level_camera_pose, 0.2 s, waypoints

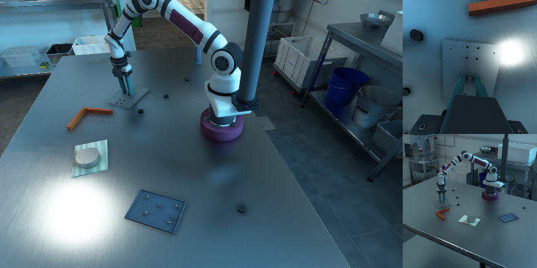R -348 565 897, 0 100 0, -94 0 35, 24. Camera 588, 0 68 73, 100 0 0
R413641474500600500406500535024

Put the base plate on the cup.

R413642474
